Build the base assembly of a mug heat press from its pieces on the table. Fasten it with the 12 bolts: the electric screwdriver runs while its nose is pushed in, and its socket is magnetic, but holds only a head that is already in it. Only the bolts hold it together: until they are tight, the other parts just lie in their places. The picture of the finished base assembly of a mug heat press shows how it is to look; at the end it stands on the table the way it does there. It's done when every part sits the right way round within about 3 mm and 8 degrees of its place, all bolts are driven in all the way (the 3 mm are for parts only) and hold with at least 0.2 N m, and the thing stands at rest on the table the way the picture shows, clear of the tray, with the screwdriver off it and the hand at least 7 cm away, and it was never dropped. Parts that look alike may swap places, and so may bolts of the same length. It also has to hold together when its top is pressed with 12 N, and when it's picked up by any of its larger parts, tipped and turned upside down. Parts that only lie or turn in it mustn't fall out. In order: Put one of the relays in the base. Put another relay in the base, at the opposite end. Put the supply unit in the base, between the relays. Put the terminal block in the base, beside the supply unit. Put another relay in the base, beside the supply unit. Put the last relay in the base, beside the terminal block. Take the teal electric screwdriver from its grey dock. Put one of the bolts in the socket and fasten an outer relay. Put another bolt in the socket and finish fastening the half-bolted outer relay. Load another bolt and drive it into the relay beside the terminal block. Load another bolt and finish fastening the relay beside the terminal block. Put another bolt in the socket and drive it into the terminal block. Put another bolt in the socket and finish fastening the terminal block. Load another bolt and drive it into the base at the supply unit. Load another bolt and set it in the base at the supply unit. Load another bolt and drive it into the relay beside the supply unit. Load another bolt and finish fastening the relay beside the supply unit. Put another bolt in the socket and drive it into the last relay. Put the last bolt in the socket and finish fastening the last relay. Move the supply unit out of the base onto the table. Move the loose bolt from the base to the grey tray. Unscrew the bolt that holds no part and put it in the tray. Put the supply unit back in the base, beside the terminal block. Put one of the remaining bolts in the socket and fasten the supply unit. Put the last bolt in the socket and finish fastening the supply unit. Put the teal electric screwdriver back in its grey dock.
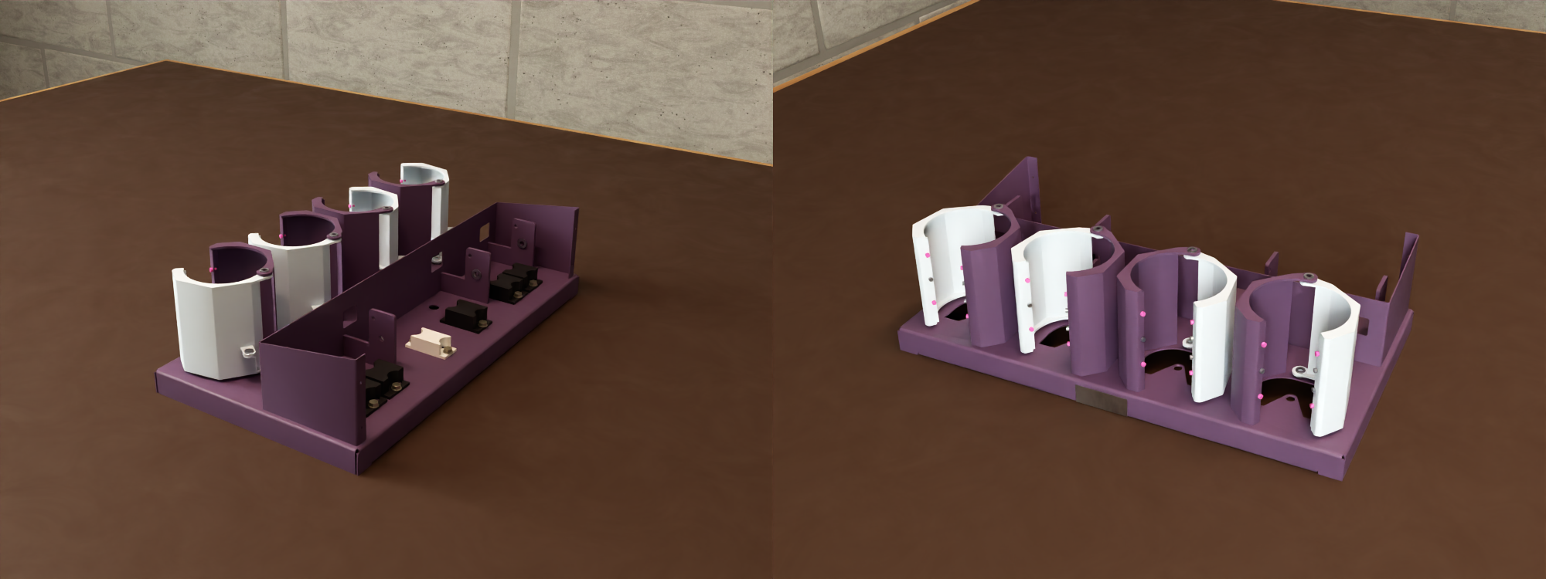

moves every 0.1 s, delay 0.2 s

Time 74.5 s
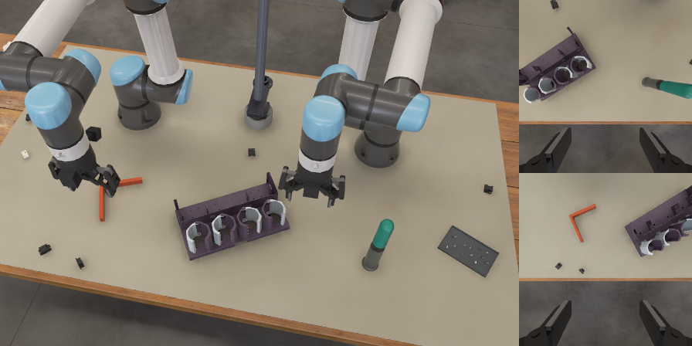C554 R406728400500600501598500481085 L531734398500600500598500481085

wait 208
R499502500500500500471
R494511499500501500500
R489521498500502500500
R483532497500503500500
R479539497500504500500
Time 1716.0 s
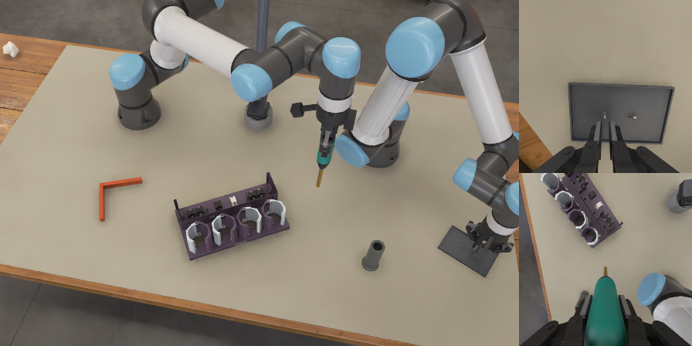C554 R543730436501600500527499596036 L660806406504600506420500559010

L500506499
L500505500
L500503500
hold
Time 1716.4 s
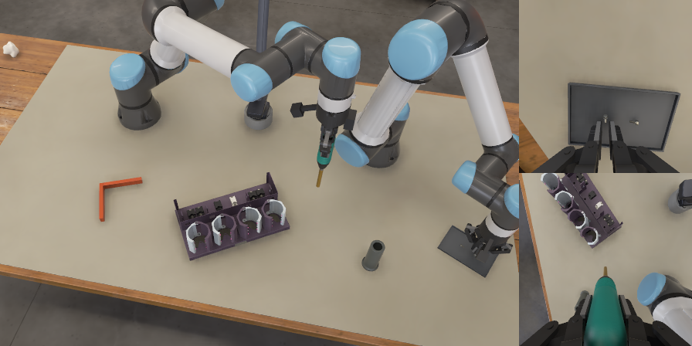C554 R543730436501600500527499596036 L659809405504600506417500555010

L500501500
hold
hold
hold
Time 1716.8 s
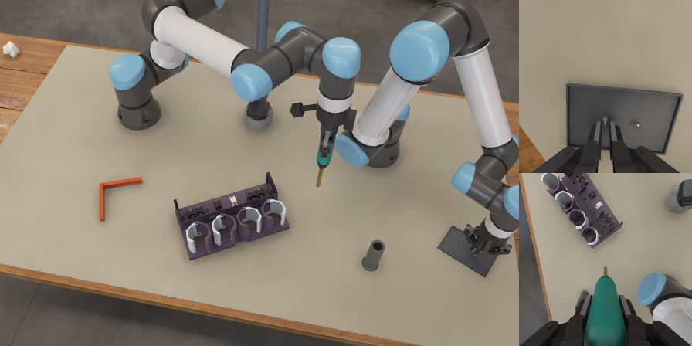C554 R543730436501600500527499596036 L659809405504600506417500555010

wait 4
L500499500
L500498500
hold
hold
hold
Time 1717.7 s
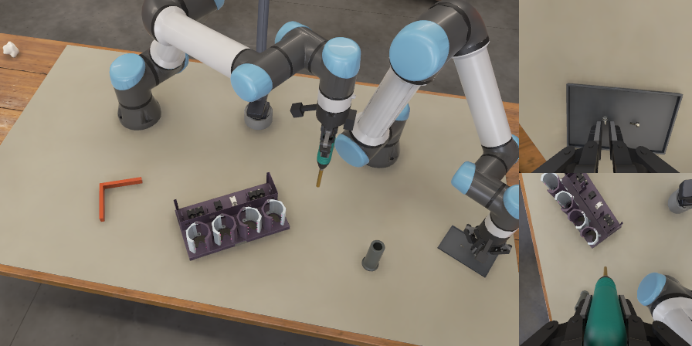C554 R543730436501600500527499596036 L659809405504600506417500555010

L500501500
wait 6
L500500500500500500490
hold
hold
hold
hold
hold
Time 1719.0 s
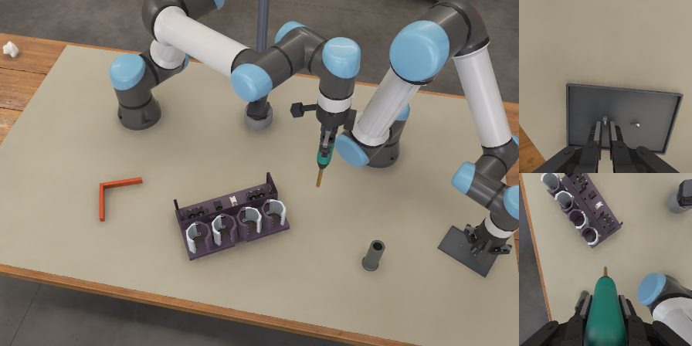C554 R543730436501600500527499596036 L659809405504600506417500555010

hold
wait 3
L500501500500500500506
hold
L500502500
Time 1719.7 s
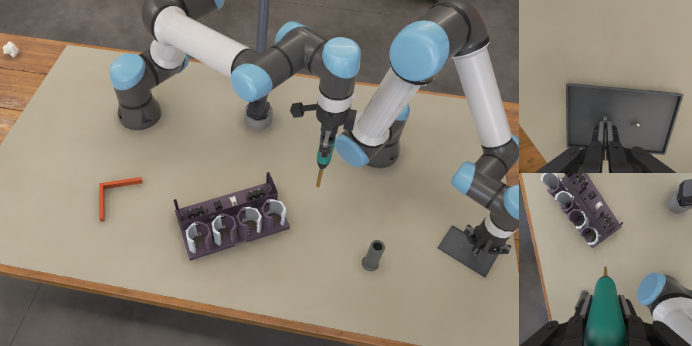C554 R543730436501600500527499596036 L659809405504600506417500555001

L500503500
L500503500
L500502500500500500508
L500502500500500500506
